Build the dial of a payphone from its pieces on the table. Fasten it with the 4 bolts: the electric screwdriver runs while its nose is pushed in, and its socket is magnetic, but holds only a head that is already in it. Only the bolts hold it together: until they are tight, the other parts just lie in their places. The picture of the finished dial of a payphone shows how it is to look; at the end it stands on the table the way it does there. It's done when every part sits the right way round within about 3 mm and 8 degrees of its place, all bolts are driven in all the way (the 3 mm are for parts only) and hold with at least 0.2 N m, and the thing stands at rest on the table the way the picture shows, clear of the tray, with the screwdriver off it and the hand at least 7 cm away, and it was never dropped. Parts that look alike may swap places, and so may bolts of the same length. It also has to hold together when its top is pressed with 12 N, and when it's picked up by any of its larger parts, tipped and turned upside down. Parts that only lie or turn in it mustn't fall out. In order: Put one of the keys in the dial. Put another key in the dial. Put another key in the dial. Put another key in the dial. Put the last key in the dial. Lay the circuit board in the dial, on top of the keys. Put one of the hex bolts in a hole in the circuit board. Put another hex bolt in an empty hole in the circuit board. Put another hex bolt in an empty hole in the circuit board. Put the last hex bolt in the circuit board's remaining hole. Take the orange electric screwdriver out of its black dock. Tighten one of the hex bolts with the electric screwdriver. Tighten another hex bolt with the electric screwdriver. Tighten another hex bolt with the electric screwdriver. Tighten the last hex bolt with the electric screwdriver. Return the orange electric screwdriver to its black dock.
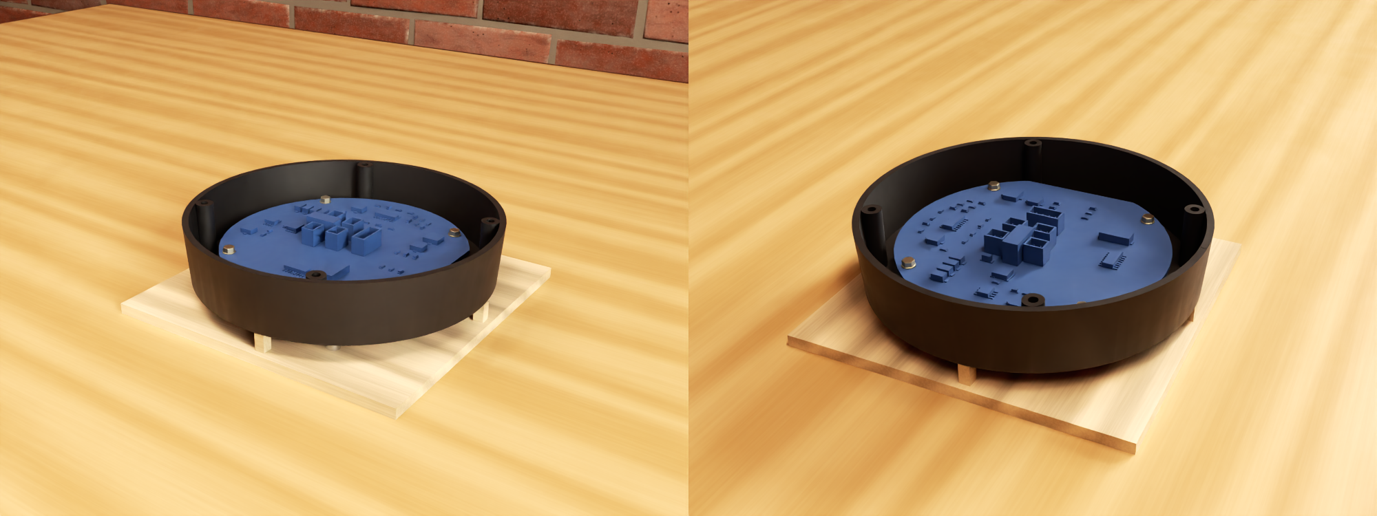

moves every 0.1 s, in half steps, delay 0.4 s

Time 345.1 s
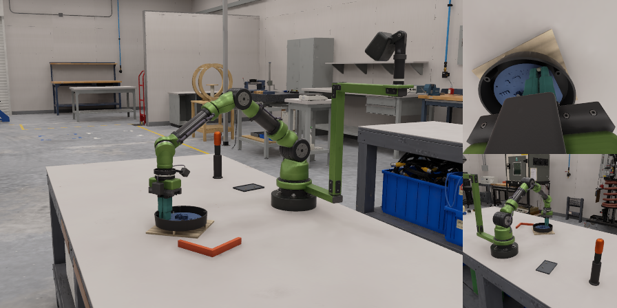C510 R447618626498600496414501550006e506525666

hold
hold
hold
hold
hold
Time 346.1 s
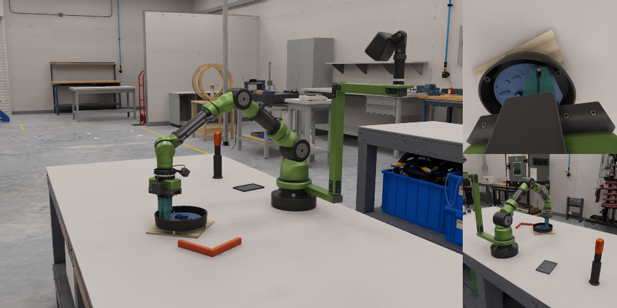C510 R447618626498600496414501550006e506525666

hold
hold
hold
hold
hold
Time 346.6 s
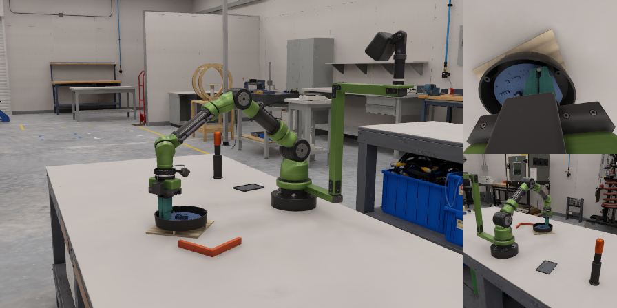C510 R447618626498600496414501550006e506525666

hold
hold
hold
hold
hold
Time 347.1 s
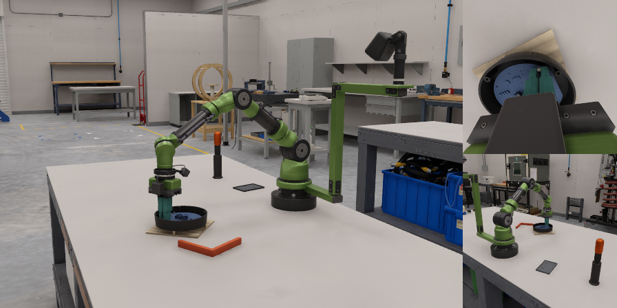C510 R447618626498600496414501550006e506525666

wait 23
R499498498
hold
R500502500
hold
hold
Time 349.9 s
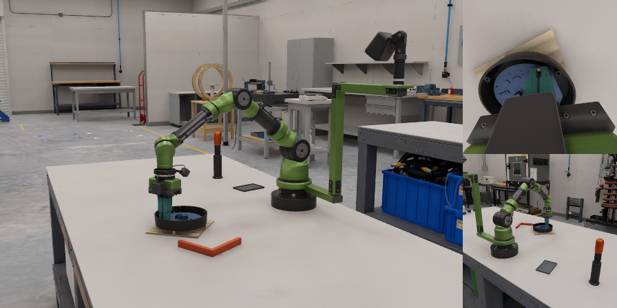C510 R447618626498600496414501550006e506525666

hold
hold
hold
hold
hold
